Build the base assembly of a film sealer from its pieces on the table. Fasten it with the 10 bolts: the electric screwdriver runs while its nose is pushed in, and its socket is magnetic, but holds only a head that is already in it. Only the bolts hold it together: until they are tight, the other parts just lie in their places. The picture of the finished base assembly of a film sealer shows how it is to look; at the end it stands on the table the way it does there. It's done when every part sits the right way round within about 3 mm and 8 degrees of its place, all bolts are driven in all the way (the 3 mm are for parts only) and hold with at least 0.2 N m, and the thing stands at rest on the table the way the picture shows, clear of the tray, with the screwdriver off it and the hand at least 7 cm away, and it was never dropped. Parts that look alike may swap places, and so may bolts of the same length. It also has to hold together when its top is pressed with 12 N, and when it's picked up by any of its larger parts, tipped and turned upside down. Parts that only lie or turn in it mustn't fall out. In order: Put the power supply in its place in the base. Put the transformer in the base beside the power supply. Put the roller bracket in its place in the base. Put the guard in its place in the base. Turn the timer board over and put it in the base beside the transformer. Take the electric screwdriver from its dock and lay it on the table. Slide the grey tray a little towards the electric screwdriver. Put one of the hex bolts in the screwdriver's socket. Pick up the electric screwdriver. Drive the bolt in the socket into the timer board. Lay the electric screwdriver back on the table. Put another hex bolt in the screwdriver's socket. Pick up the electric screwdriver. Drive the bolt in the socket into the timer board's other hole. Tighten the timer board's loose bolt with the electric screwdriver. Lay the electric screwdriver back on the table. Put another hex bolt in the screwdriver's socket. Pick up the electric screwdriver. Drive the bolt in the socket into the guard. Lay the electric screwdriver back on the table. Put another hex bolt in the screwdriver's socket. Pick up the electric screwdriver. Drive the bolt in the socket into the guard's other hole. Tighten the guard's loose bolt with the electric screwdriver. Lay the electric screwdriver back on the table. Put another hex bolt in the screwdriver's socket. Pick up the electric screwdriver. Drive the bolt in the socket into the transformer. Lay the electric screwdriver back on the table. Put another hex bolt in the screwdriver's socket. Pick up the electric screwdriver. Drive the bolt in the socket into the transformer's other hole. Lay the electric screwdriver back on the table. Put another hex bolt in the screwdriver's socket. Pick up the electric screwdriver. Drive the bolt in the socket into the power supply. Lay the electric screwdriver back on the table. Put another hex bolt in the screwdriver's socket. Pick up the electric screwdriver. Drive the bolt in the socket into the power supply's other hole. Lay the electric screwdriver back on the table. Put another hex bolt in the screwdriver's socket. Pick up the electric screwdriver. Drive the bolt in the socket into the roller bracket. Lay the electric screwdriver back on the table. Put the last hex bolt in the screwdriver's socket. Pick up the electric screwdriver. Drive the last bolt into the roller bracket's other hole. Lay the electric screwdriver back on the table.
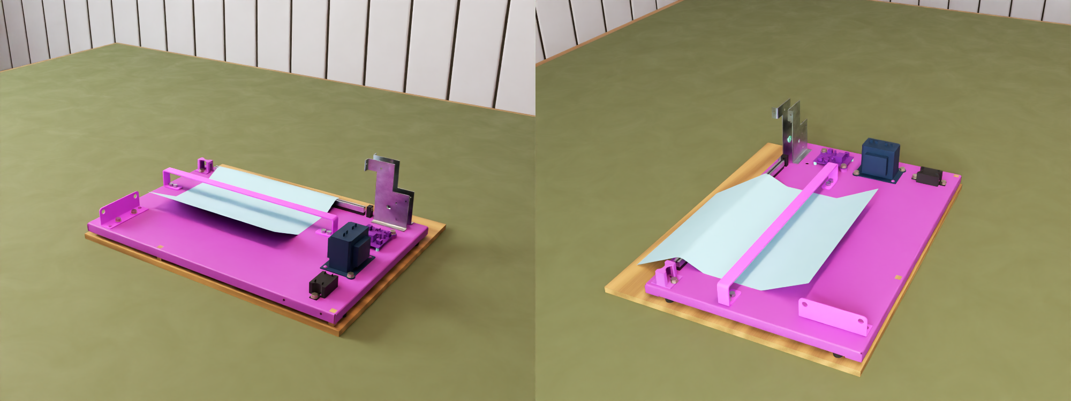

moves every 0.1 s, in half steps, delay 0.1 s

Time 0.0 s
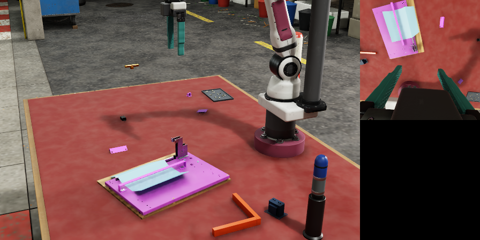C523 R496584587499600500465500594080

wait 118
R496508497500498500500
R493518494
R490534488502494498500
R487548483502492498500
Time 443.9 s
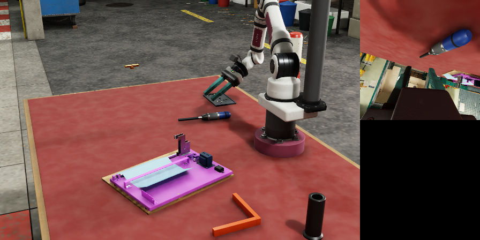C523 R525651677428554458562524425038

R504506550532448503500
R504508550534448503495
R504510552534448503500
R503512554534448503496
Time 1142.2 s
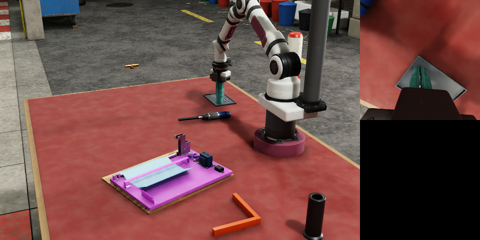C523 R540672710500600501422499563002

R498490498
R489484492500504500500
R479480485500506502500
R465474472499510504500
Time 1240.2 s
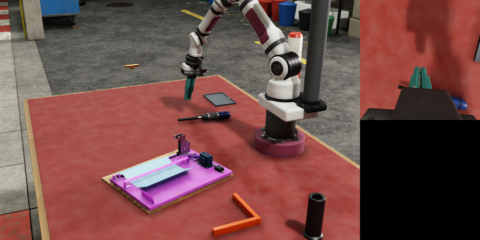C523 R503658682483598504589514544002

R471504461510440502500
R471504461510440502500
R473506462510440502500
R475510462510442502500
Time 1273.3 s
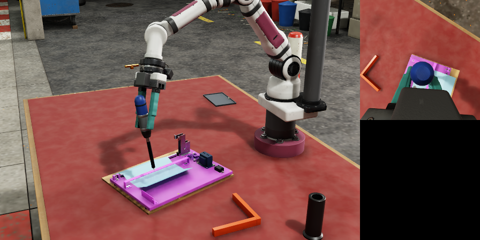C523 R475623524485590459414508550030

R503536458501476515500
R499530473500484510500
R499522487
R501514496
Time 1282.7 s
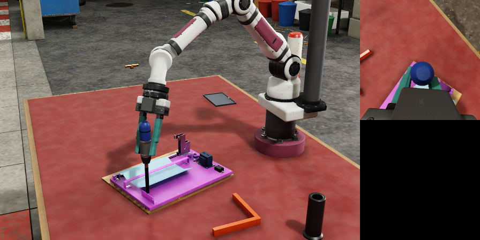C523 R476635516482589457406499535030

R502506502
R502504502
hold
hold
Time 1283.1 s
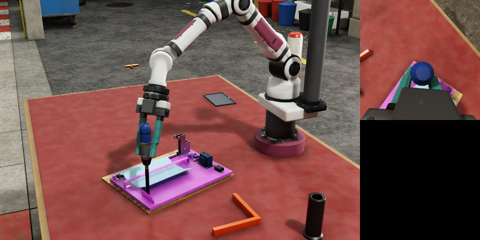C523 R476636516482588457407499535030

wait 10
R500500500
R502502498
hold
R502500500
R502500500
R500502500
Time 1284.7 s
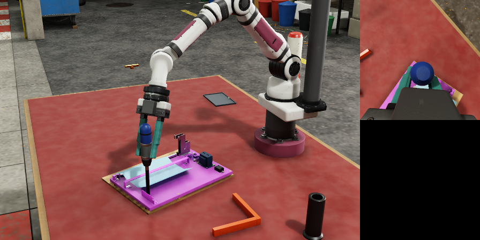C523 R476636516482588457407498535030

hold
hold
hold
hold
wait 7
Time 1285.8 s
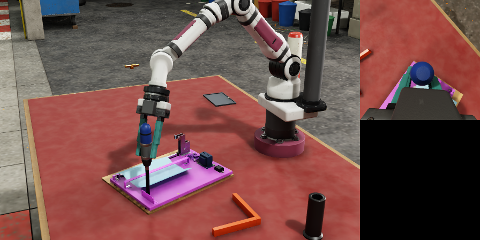C523 R476636516482589457407498535030

hold
R498502502
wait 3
R498502502
R496502501
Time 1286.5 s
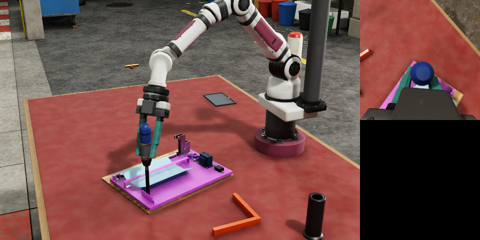C523 R476636516483588457407499535030

hold
R496502499
R498502498
hold
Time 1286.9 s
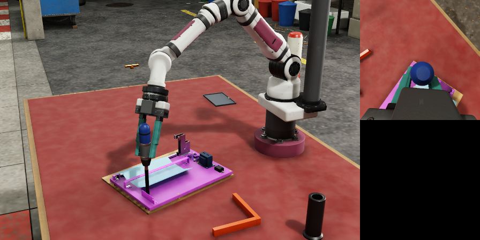C523 R476636516483589457406499535030

R500502498
hold
hold
R502500498
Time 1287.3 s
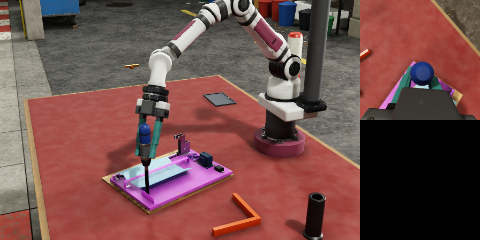C523 R476636516483589457406499535030

hold
hold
R502500500
R500500502
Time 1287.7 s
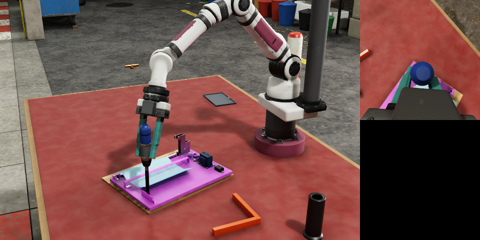C523 R476637516482589457407498535030

hold
hold
R500500502
R499500504
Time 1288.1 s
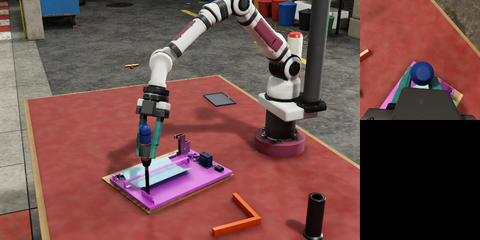C523 R476637516482588457407499535030

hold
R500500502
R500500500
hold
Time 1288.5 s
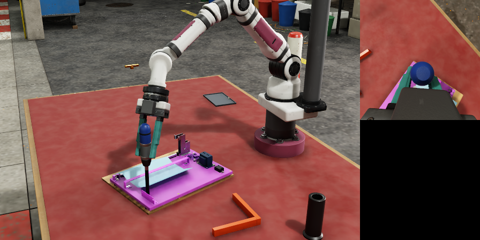C523 R476637516483588456407499535030

hold
hold
hold
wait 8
R502504502
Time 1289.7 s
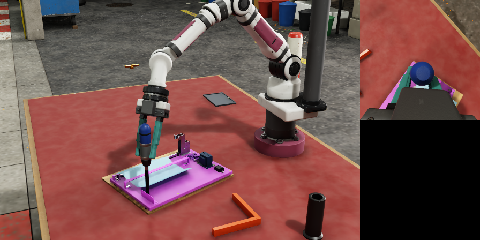C523 R476637516482588457406499535030

R502506502
R502508502
hold
hold
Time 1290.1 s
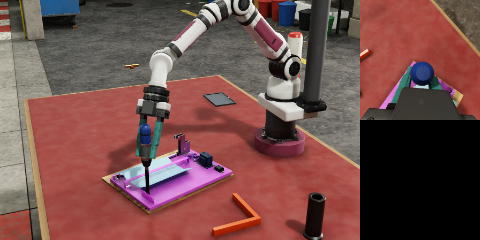C523 R476637516482588456406499535030

R500506502
R500508502
hold
R502508502
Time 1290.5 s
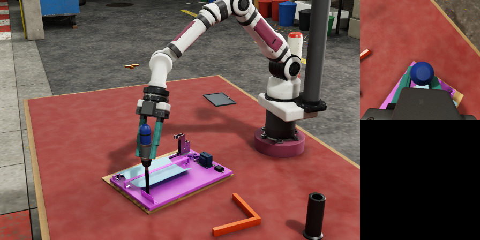C523 R476637516482588456406499535030

hold
R500508500
R500508500
hold
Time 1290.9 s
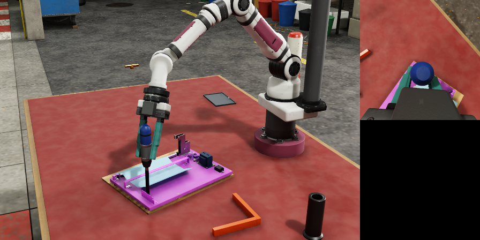C523 R476637516482588456406499535030

R502508502
hold
hold
R500508502
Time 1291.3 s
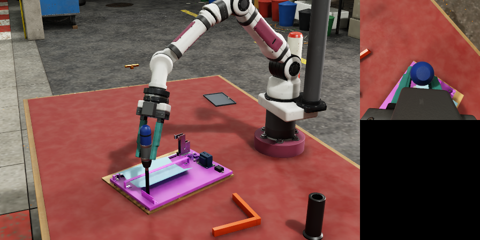C523 R476638516482588456406499535030

hold
hold
R502510500
hold
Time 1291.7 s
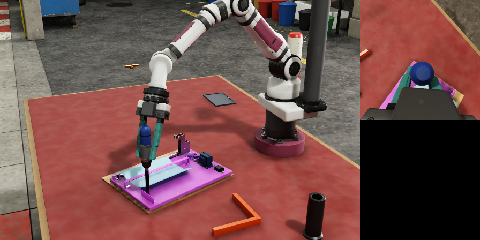C523 R476638516482588456406499535030

hold
hold
R500508502
hold
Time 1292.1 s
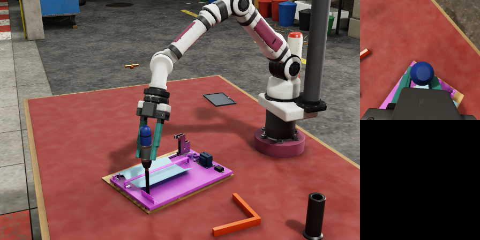C523 R476638516482588456406499535030

hold
hold
hold
hold
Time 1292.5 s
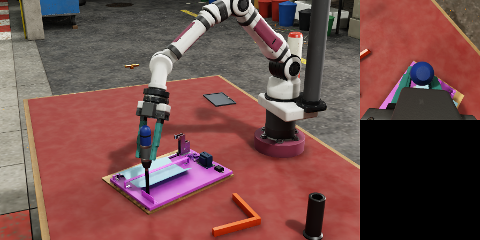C523 R476638516482588456406499535030

R502510502
hold
hold
hold
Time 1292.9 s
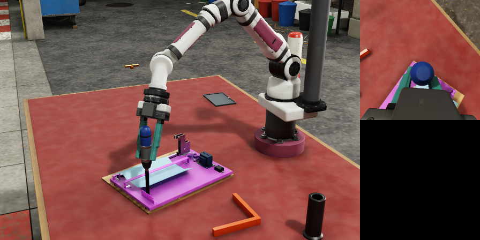C523 R476638516482588456406499535030

R500508500
hold
hold
hold
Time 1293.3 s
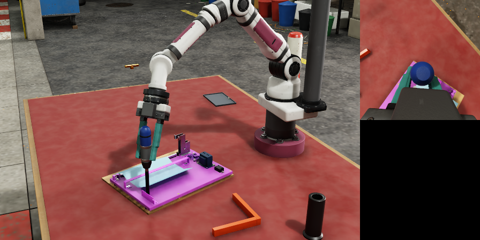C523 R476638516482588456406499535030

R502508502
hold
hold
hold
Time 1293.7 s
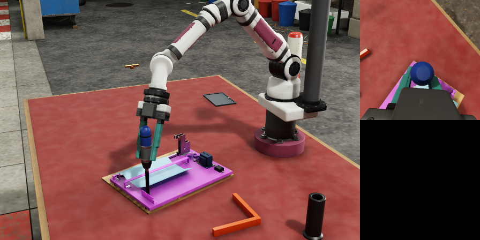C523 R476638516482588456406499535029

hold
R500508500
hold
hold
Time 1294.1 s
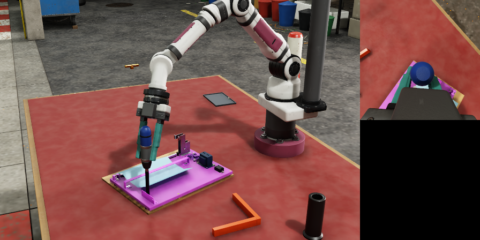C523 R476638516482588457406499535030

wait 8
R500506500502498500500
R500504500502494500500
R500500502500494500500
R502498502500494500500
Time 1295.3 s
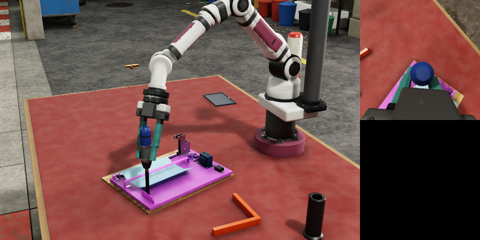C523 R476638516484588456406499533030

R502500500502494500500
R500502500
R500500502
R500498502
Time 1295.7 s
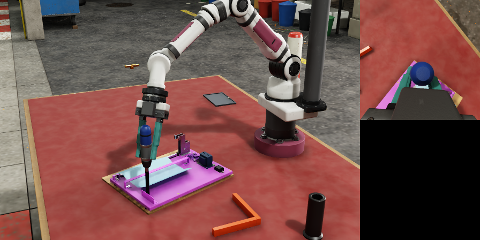C523 R476638516485588456405499530030

R500494502
R500490502
R500488502
hold
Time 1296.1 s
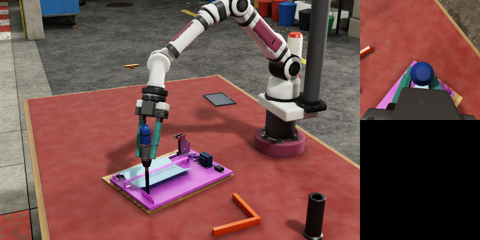C523 R476637517485589456405499530030

hold
hold
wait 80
R500494500
R502488500
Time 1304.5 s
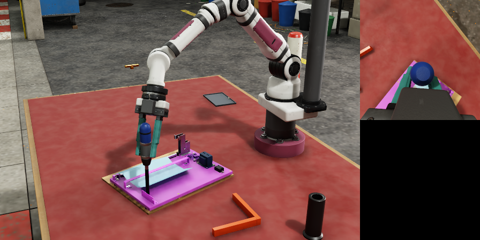C523 R476636517485589456405498530030

R502480502
R503472507498502498500
R501460513499508496500
R501456525500514492500
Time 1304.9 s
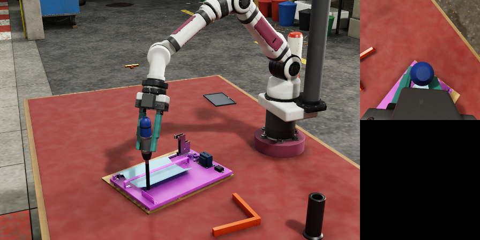C523 R477630518485589456405500533030

R497452542499522485500
R496456558496532481500
R495462574495542474500
R496470587494548470500
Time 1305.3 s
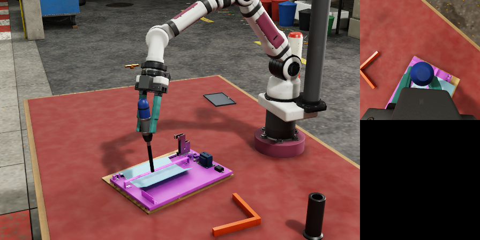C523 R476621530487589457416513552030

R499476594494552468500
R503480595493554466500
R505482597491556465500
R506484597490556467500
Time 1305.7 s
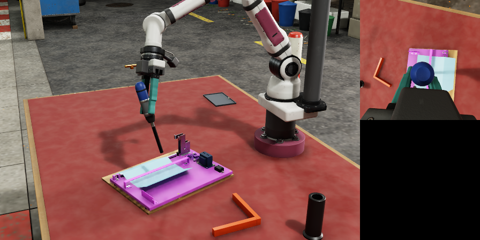C523 R477616552491588454453537580030

R508490598490556469500
R512494599488556469500
R517498595486554470500
R521504594486556470500
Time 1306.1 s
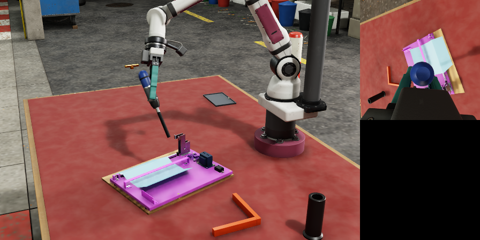C523 R479615570491586449490550586030

R524510593484556470500
R526512591483556472500
R524512591481556474500
R524514591481556474500
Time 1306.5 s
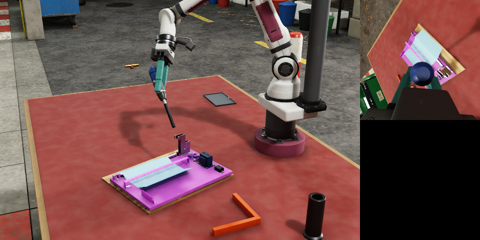C523 R484617589485580442535559573029

R528516592479556473500
R532520592479556475500
R532526590478556477500
R534528585478554477500
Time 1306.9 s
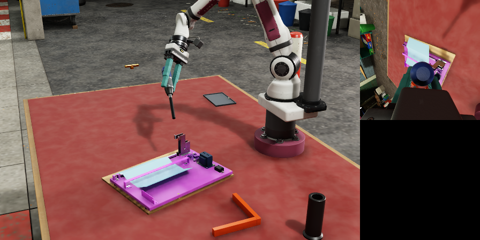C523 R490621609473574438569560541030

R536530583476554479500
R536534581473556480500
R537540579473556480500
R537542577473556482500
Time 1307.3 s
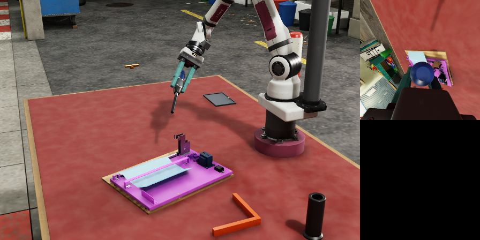C523 R497628626458566438585553498030

R540544574473556484500
R542548572473556484500
R544550574472556486500
R544550572470556488500
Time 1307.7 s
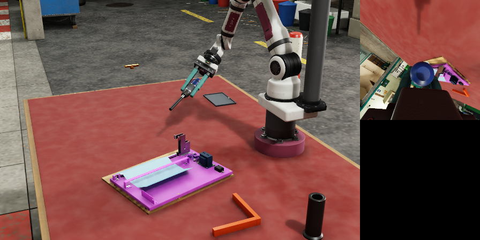C523 R507639644438557447578537449030

R545552567470556488500
R544554562469556490500
R545558560469556492500
R543564558469554494500
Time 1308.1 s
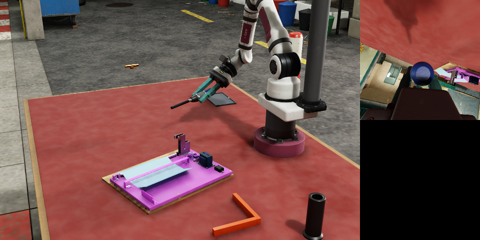C523 R515649656424551460556520419030

R541568549473548494500
R537568540478540496500
R530564531484532497500
R522556521488522498500
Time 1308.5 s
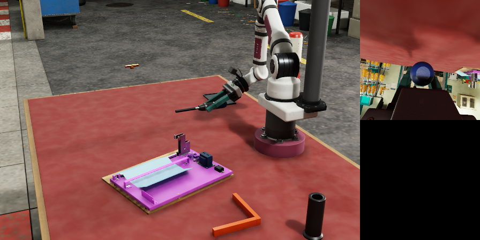C523 R523663665415547476529504404030

R512542511492512498500
R507530504
R504522501500502498500
R502514500
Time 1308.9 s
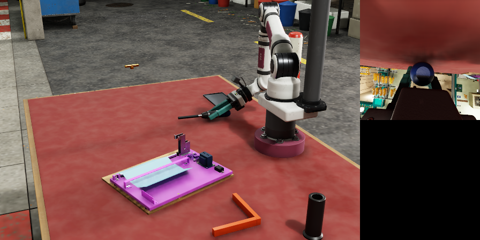C523 R525670666414547479524501403030

R500508500
R502504500
hold
hold
hold
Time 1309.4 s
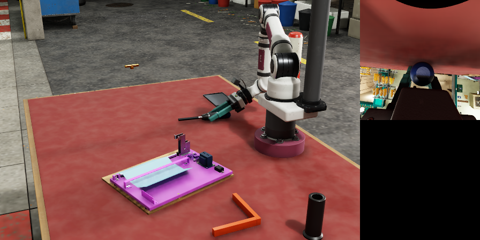C523 R525671666414546479524501403030

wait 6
R500504500500500498514
R500504500500500498504
hold
R501502496
hold
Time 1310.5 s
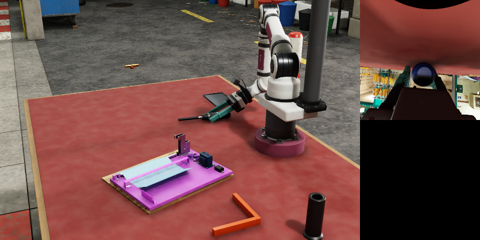C523 R525671666414547479524500403036

hold
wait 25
R500502500500500500508
R500500500
R500494500
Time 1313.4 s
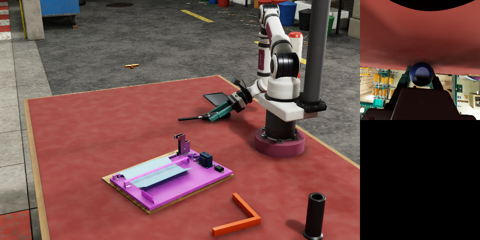C523 R525671666414547479524500403042

R500486502
R500478500
R500468500
R500460500
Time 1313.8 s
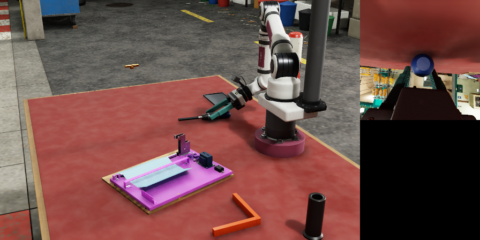C523 R525666666414547479524500403042

R500452498500500500500
R501452504503500496500
R503456517504498493500
R506466532507494485500
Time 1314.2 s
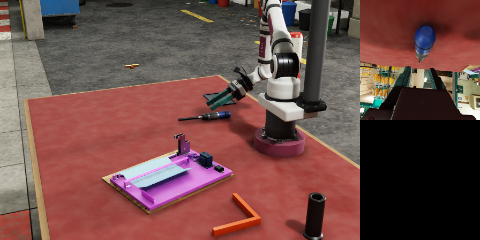C523 R525657668416550480524501403042

R510478549511490478500
R515488566513488468500
R521494584516486460500
R527498597521486455503
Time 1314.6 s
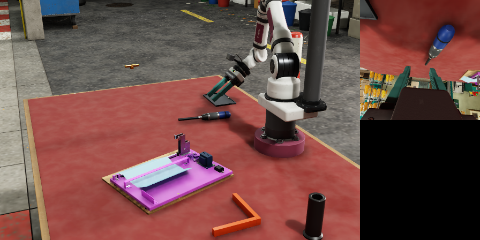C523 R528653681431569478533504406042

R532502605522484453500
R535502605522484451494
R539502606524486452500
R540500602524486454488
